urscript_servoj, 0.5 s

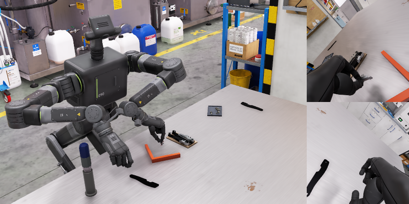R joints 113 65 -100 106 70 -64 48, 558 -314 133, 0 1 -100, 100 -1 0, 26, tips 16 18 106, 16 75 107, 6 44 74, -10 40 66, -21 39 60. L joints 106 -1 -109 100 75 -113 157, 443 15 45, 9 13 -99, -53 -83 -16, 0, tips 15 -42 124, 16 -53 125, 6 -45 63, -10 -43 56, -22 -42 51. Torso joints 180. Base. Camera 1512 -1050 973, -65 63 -44, 71 70 -5
servoj([1.9752, 1.1297, -1.7467, 1.8566, 1.2198, -1.1116, 0.8318]) # right
rq_move(187) # right
set_thumb([0.016, 0.018, 0.106]) # right
set_index([0.016, 0.075, 0.107]) # right
set_middle([0.006, 0.044, 0.074]) # right
set_ring([-0.010, 0.040, 0.066]) # right
set_little([-0.021, 0.039, 0.060]) # right
servoj([1.8520, -0.0179, -1.8950, 1.7462, 1.3172, -1.9723, 2.7324]) # left
rq_move(255) # left
set_thumb([0.015, -0.042, 0.124]) # left
set_index([0.016, -0.053, 0.125]) # left
set_middle([0.006, -0.045, 0.063]) # left
set_ring([-0.010, -0.043, 0.056]) # left
set_little([-0.022, -0.042, 0.051]) # left
set_torso([0.180])
set_base([0.000, 0.000, 0.0000])

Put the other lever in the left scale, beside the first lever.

servoj([1.9817, 1.1317, -1.7432, 1.8591, 1.2235, -1.1173, 0.8298]) # right
set_thumb([0.016, 0.019, 0.106]) # right
set_index([0.016, 0.074, 0.107]) # right
servoj([1.9686, 0.1329, -1.9442, 1.9958, 1.1332, -1.8053, 2.4918]) # left
set_thumb([0.017, -0.054, 0.120]) # left
set_index([0.019, -0.042, 0.120]) # left
set_middle([0.006, -0.044, 0.063]) # left
set_little([-0.021, -0.042, 0.051]) # left
set_torso([0.178])
set_base([0.000, 0.000, 0.0001])
